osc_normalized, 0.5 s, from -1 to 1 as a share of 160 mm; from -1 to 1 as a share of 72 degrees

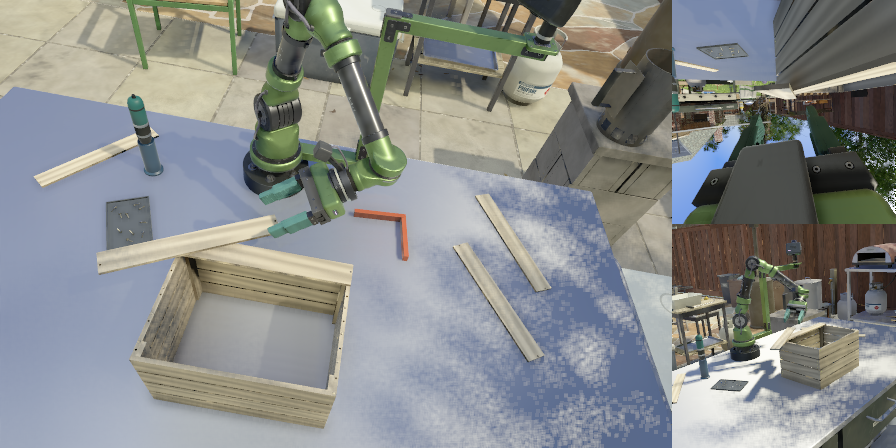R 327 62 238, 34 -83 -43, 90 43 -11, 62. Camera 820 168 840, -64 1 -77, -13 98 12

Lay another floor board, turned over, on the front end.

[0.237, -0.409, 0.040, 0.434, 0.236, -0.031, -0.32]
